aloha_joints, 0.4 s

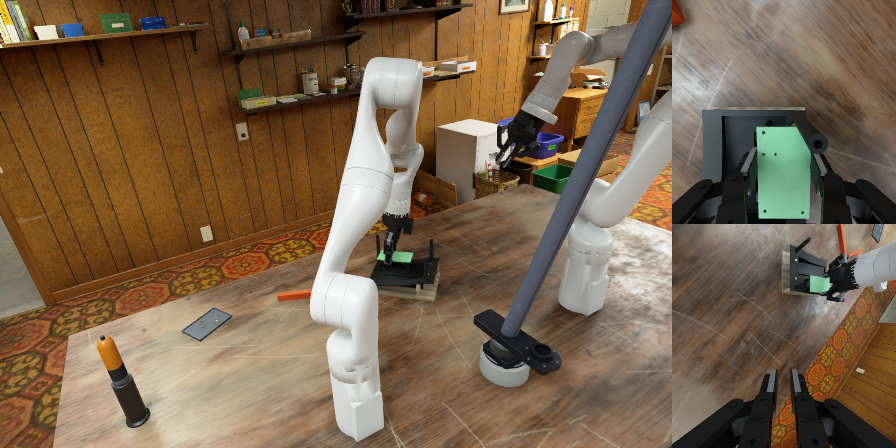R joints -115 32 -119 118 11 59 127, 347 -341 323, 30 34 -89, 65 61 46, 14. L joints 53 42 11 91 1 47 91, 447 -10 78, 10 10 -99, 69 -72 0, 52. Camera -446 567 708, 82 -37 -44, -45 -89 -9
[0.917, 0.741, 0.186, 1.583, 0.023, 0.824, 1.583, 0.61, -2.013, 0.567, -2.083, 2.052, 0.183, 1.035, 2.213, 0.16]

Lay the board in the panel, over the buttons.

[0.916, 0.750, 0.184, 1.586, 0.023, 0.813, 1.582, 0.50, -2.013, 0.567, -2.083, 2.052, 0.183, 1.035, 2.213, 0.16]
